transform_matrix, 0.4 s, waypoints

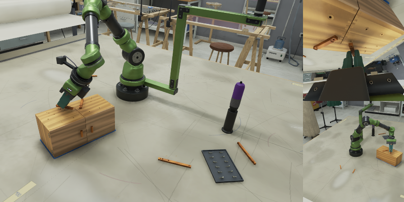R 425 -4 907, 19 -54 -82, 95 33 0, 8. Camera 879 607 1348, -75 -42 -51, -52 85 6
matrix: -0.267 0.945 0.187 0.425 0.775 0.326 -0.541 -0.004 -0.573 0.000 -0.820 0.907; gripper: 0.008

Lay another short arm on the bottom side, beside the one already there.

matrix: -0.267 0.946 0.186 0.425 0.775 0.326 -0.541 -0.003 -0.573 0.000 -0.820 0.903; gripper: 0.005
